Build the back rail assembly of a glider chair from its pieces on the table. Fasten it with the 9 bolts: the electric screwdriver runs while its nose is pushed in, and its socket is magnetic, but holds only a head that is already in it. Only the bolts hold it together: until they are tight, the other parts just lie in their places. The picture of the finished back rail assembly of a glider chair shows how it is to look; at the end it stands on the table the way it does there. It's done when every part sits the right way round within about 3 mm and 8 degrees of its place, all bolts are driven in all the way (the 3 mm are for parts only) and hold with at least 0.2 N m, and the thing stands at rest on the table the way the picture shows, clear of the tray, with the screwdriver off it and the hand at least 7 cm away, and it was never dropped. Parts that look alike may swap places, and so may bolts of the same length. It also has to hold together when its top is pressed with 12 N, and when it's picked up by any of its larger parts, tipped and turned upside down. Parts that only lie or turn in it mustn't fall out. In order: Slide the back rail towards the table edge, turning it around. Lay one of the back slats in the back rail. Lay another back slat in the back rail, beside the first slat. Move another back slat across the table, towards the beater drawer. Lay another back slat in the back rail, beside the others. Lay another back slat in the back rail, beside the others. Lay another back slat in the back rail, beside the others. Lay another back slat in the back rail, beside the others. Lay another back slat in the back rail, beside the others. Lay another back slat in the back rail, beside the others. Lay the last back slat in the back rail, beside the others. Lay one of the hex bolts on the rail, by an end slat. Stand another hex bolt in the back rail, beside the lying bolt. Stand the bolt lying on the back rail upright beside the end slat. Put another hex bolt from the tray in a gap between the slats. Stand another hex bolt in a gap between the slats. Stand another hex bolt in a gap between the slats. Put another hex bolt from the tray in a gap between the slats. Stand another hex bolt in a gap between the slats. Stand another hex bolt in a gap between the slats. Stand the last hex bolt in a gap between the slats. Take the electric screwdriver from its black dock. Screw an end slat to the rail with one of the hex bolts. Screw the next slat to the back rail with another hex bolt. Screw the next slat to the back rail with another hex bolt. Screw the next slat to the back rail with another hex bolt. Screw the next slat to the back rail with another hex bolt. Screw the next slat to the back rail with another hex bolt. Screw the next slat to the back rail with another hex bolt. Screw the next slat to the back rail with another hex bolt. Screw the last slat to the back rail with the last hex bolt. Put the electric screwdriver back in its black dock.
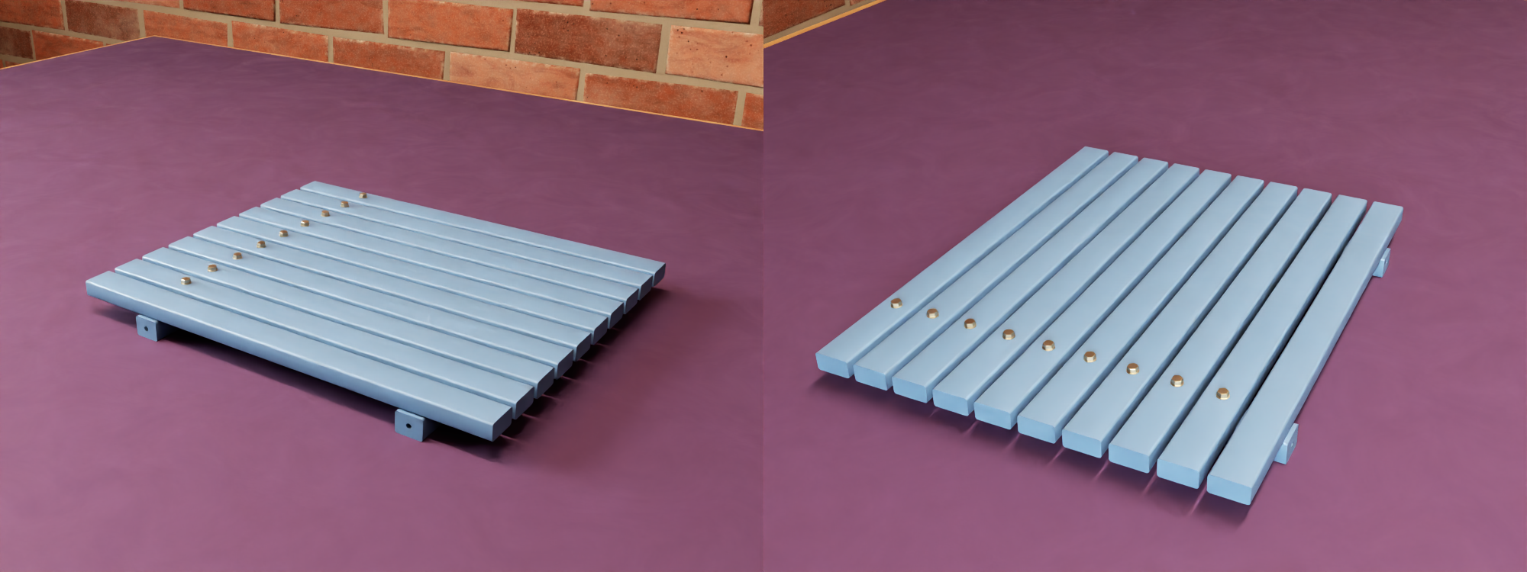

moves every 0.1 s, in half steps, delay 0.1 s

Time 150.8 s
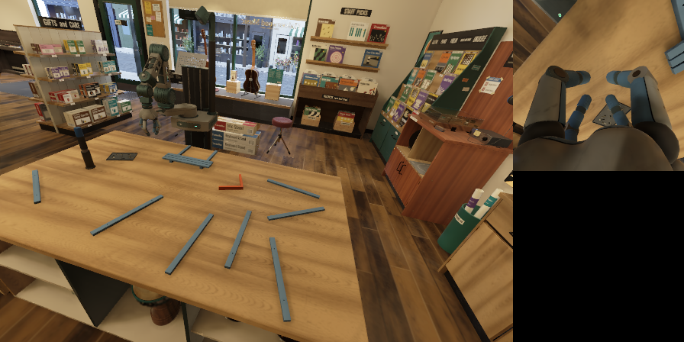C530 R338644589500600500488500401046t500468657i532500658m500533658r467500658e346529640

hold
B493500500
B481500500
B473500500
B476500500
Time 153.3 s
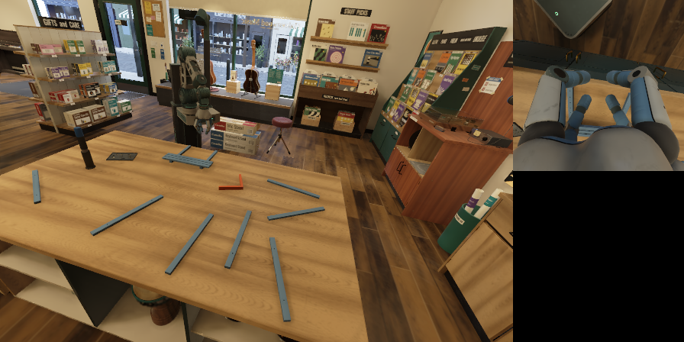C530 R422644620500600500568500427046t500468657i532500658m500533658r467500658e386529657

B485499582
B486498581
R498500498 B486499578
R495500494500502500500 B487499574
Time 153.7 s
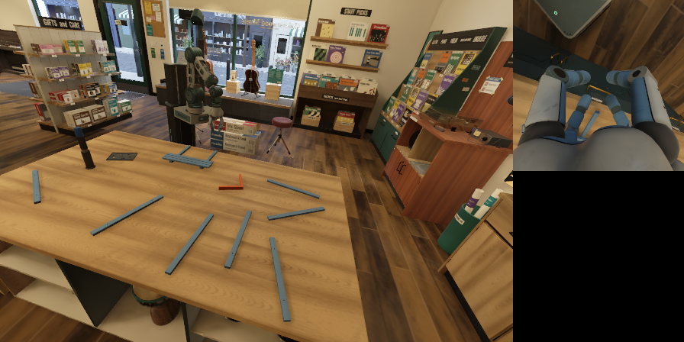C530 R441644642500600500586500449046t500468657i532500658m500533658r467500658e397529669

R492498492500504500500 B487499571
R492500492 B487499568
R492500492500504500500 B488499563
R491500489500504500500 B490499558
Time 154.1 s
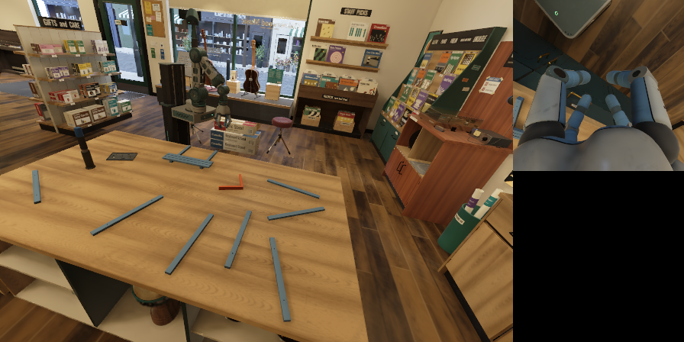C530 R449644658500600500593500464046t500468657i532500658m500533658r467500658e400529676

R492500487500504500500 B491499553
R489500485500504500500 B491499547
R488500483500506500500 B492499540
R488500482500506500500 B494499534
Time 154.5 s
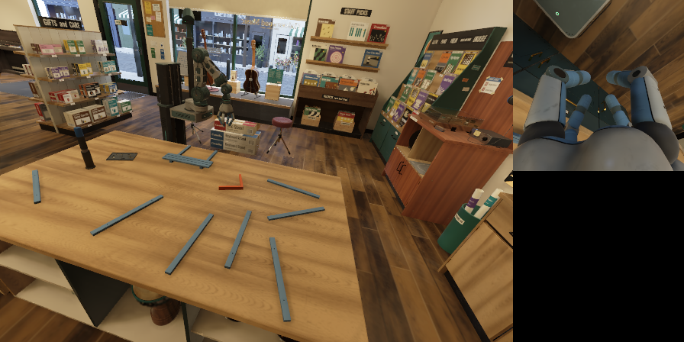C530 R452644671500600500597500477046t500468657i532500658m500533658r467500658e402529684

R491500481500506500500 B496499527
R490500480500506500500 B497499521
R489500479500506500500 B497499514
R488500480500506500500
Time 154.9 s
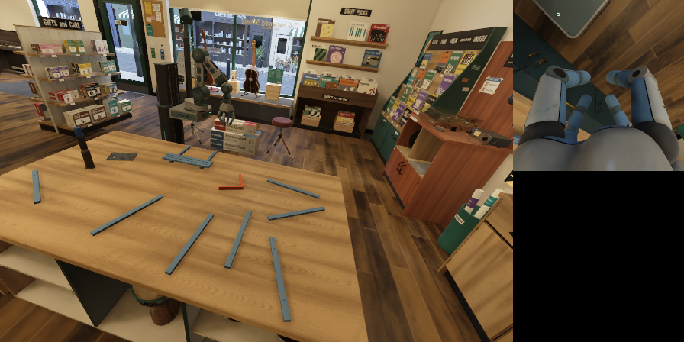C530 R452644674500600500598500479046t500468657i532500658m500533658r467500658e402529686

R488500480500506500500 B501499501
R492500482500506500500 B504499500
R496500490e496500490 B508499500
B512499501
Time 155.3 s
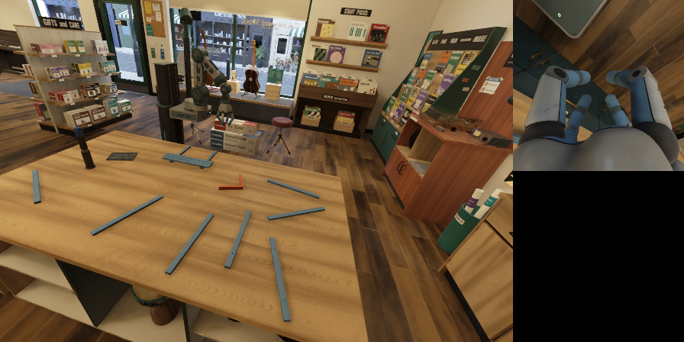C530 R451644670501600500597500475046t500468657i532500658m500533658r467500658e401529686

B516499502
B519499503
R501500503 B522500504
R501500503 B526500505
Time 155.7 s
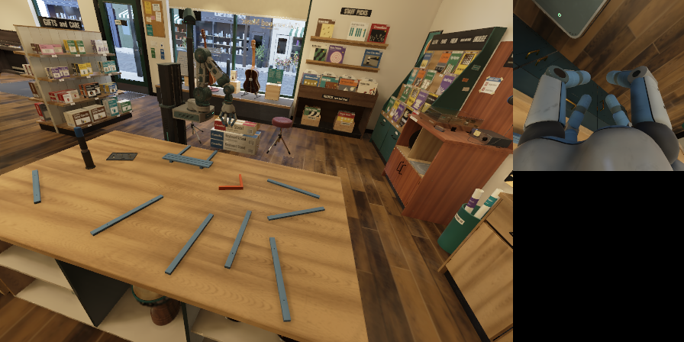C530 R458644668500600500597500475046t500468657i532500658m500533658r467500658e407528683

R503500503 B530500505
B533500505
R502500501500498500500 B536500505
B540500505
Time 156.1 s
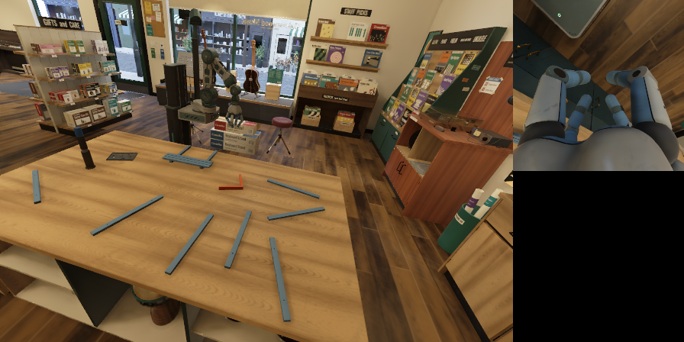C530 R474644665501600500597499475046t500468657i532500658m500533658r467500658e424528679

B543500505
B546500505
B549501505
B551501505
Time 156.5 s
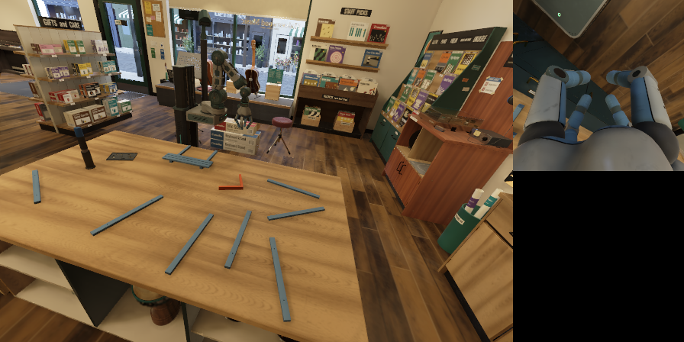C530 R494644660501600500597499476046t500468657i532500658m500533658r467500658e444528674

B554501503
R498500499 B557501502
R499500497499502502500 B559501502
B561501501
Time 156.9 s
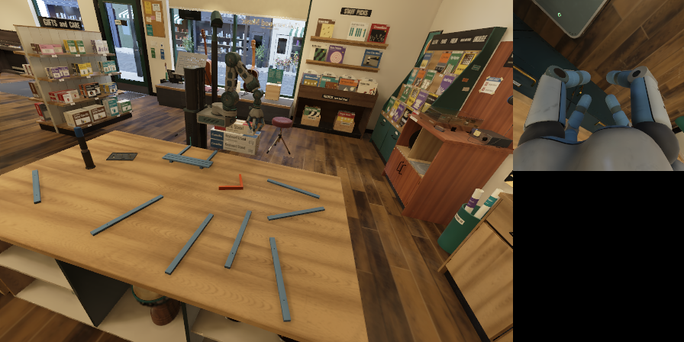C530 R518644655500600500597500476046t500468657i532500658m500533658r467500658e468528668

B563501500
R499502497 B565501499
B567501499
R499500497 B569500499
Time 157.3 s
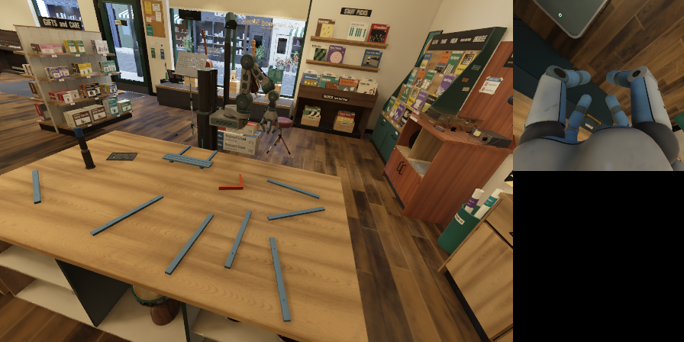C530 R542644649500600500597500476046t500468657i532500658m500533658r467500658e489528664

B570500499
B571500499
B572500500
B573500500
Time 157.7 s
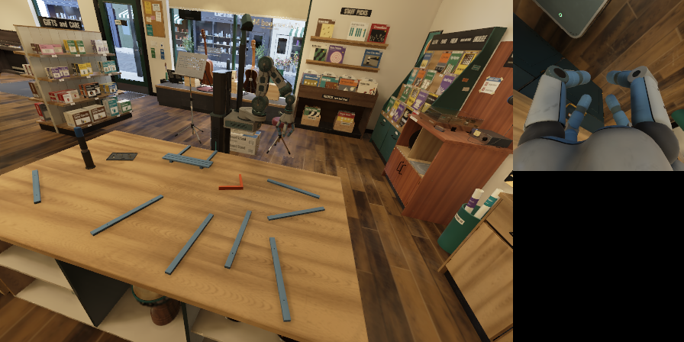C530 R573644641500600500597500476046t500468657i532500658m500533658r467500658e520528656

B573500500
B574500500
B575500501
R501500503 B575501501
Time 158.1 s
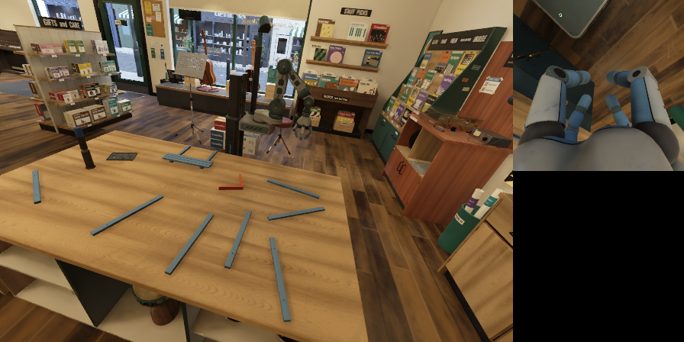C530 R609644633500600500597500476046t500468657i532500658m500533658r467500658e560528647

B574501501
R500500500 B574500499
R499500497 B574500498
B573500499
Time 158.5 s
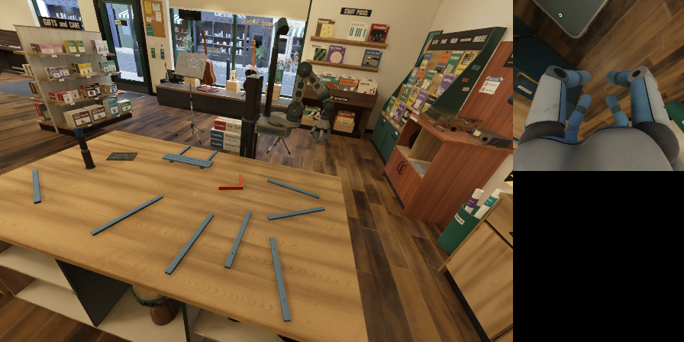C530 R638644627500600500597500476046t500468657i532500658m500533658r467500658e584528642

B572500500
B571500500
B570500501
B569500501
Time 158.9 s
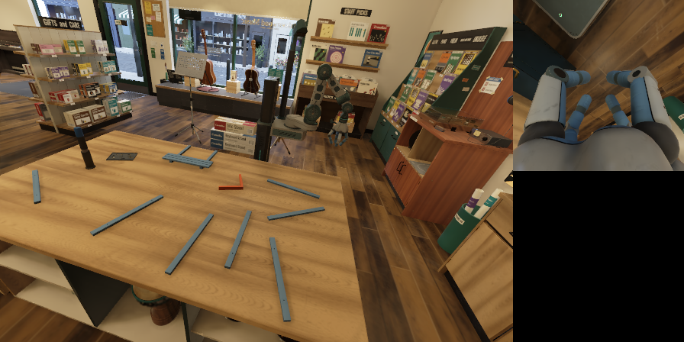C530 R673644618500600500597500476046t500468657i532500658m500533658r467500658e623528632

B567500500
B565500500
B563500500
B561500500
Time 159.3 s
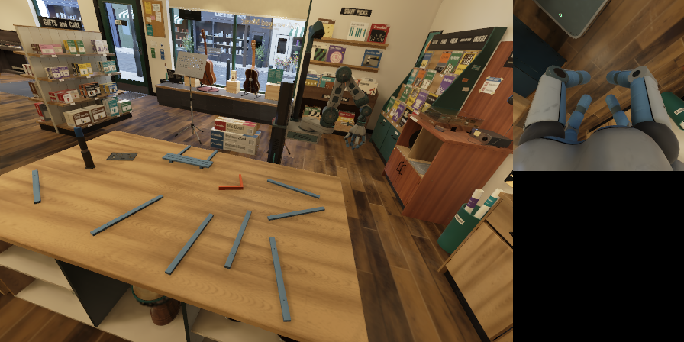C530 R698644613500600500597500477046t500468657i532500658m500533658r467500658e645528627

B560500500
B557500501
R502500501 B554500501
B552500500
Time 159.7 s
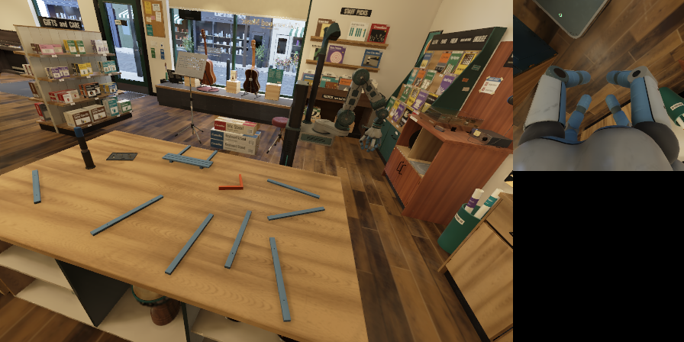C530 R723644607500600500597500477046t500468657i532500658m500533658r467500658e671528621

R500500500 B549500500
B546500500
B543500500
B540500500
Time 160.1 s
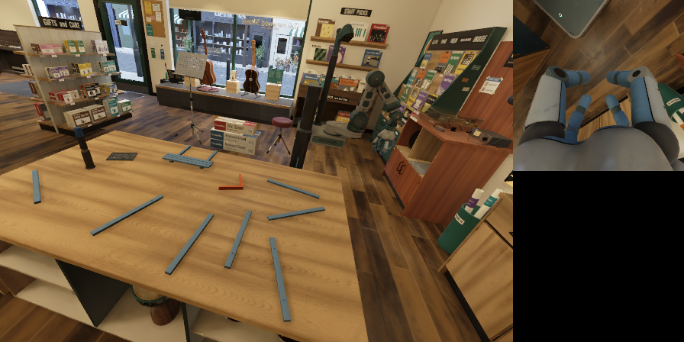C530 R747644602500600500597500477046t500468657i532500658m500533658r467500658e697528615

B537500501
B534500501
B530500500
B527500500
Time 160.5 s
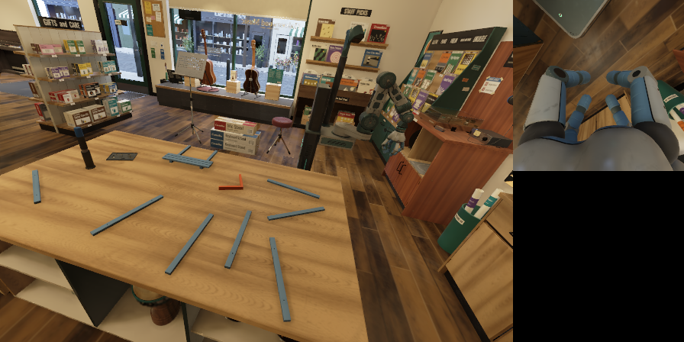C530 R760644599500600500597500477046t500468657i532500658m500533658r467500658e709528613

B523500500
B519500500
B516500500
B513500500
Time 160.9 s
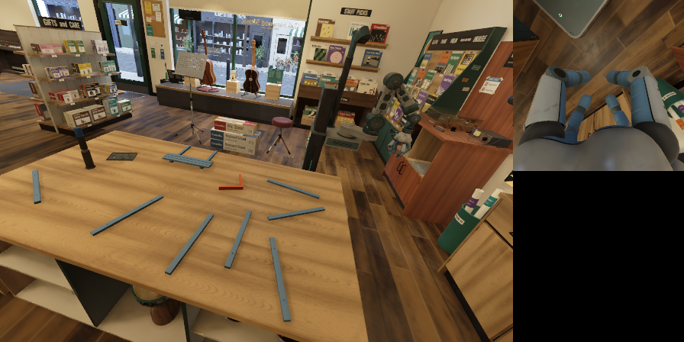C530 R770644596500600500597500477046t500468657i532500658m500533658r467500658e721528610

B509500500
hold
B502500498
R495498496501502498500 B506500491
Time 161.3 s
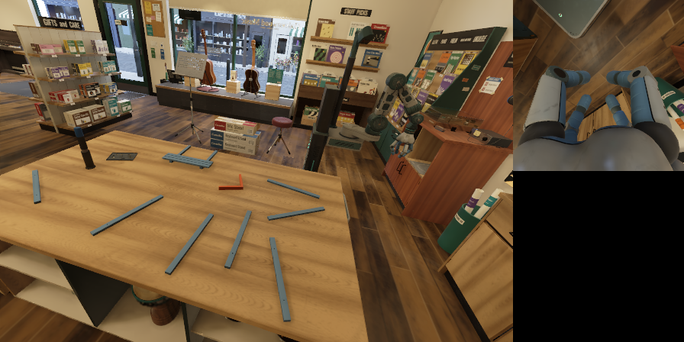C530 R773644596500600500597500477046t500468657i532500658m500533658r467500658e723528610

R493500486500504500500 B514500480
R488502476500508500500 B523500468
R485502473500510500500 B530499457
R482500473500510500500 B536498447
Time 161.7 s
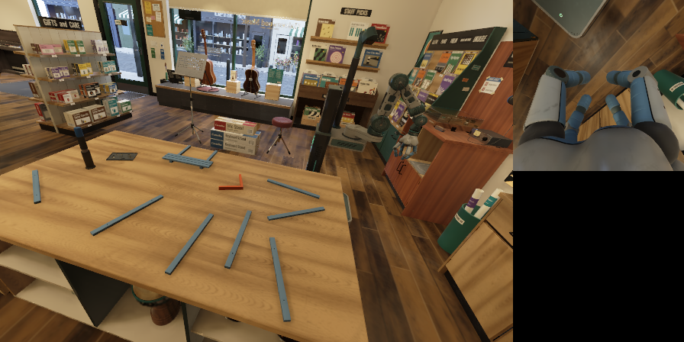C530 R774644585500600500594500466046t500468657i532500658m500533658r467500658e725528605

R479500473500510500500 B542498440
R481500479500508500500 B547497435
R485500485500506500500 B551497428
R486500488500506500500 B554496425
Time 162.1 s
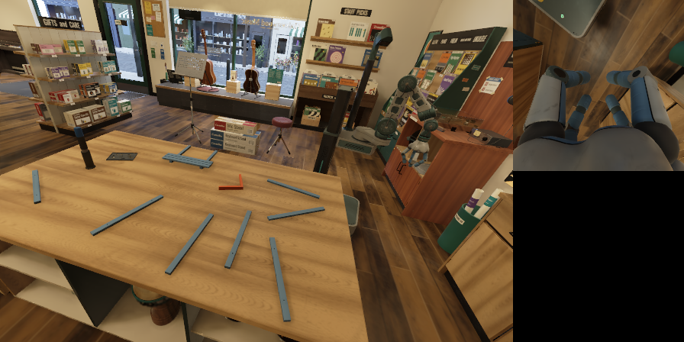C530 R773644554500600500580500440046t500468657i532500658m500533658r467500658e734528588

R489500491 B555496424
R492500496 B554496425
R498500500 B553497428
R502500502 B550497432
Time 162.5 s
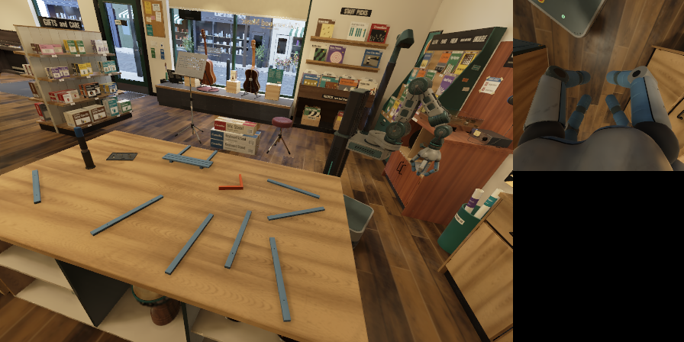C530 R770644527500600500563500422046t500468657i532500658m500533658r467500658e740528569

R508500503500498500500 B546497436
R509500504500496500500 B541497443
R516500504500494500500 B534498453
R523500506500494500500 B527499464
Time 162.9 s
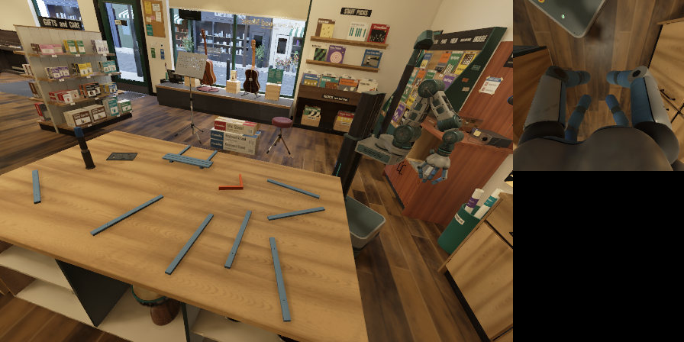C530 R767644508500600500550500413046t500468657i532500658m500533658r467500658e744528554

R528498508500492500500 B520499474
R531498508500490500500 B512499484
R531498508500490500500
R530498510500492500500
